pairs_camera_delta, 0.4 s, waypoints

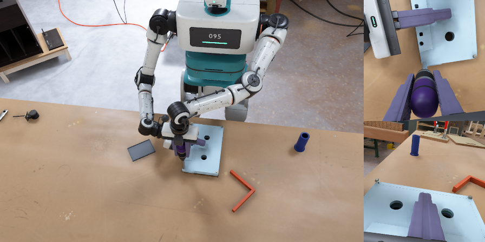R 90 98 1356, 95 28 13, -15 79 -60, 0. L 1 128 1226, 5 60 80, 98 12 -15, 35. Base. Camera 1210, -5 -60 -80

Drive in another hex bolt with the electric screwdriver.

R: position x=+0 y=+3 z=+4 rotation rx=+0.4 ry=-0.6 rz=+0.3 grip=+1 | L: position x=+2 y=+5 z=+6 rotation rx=+0.1 ry=+0.0 rz=-0.3 grip=-10 | base forward=+0 left=+0 turn_left=+0.0
